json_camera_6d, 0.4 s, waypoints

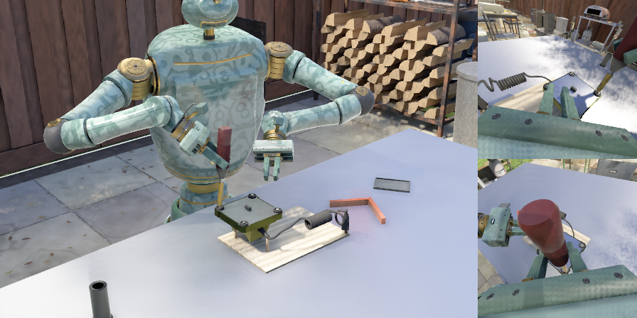R -38 5 1556, 78 62 14, -11 35 -93, 36. L 88 45 1633, -11 70 -70, -99 1 17, 15. Base. Camera 1623, -2 -92 -40
{"right": {"position": [-0.038, 0.005, 1.556], "rotation": [0.622, -0.708, -0.333, -0.106, 0.346, -0.932], "gripper": 0.036}, "left": {"position": [0.088, 0.045, 1.633], "rotation": [-0.129, -0.712, -0.690, -0.985, 0.013, 0.171], "gripper": 0.015}, "base": [0.000, 0.000, 0.000]}

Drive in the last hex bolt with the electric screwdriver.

{"right": {"position": [-0.032, 0.010, 1.567], "rotation": [0.657, -0.688, -0.308, -0.105, 0.321, -0.941], "gripper": 0.000}, "left": {"position": [0.088, 0.045, 1.633], "rotation": [-0.129, -0.712, -0.690, -0.985, 0.013, 0.171], "gripper": 0.015}, "base": [0.000, 0.000, 0.000]}
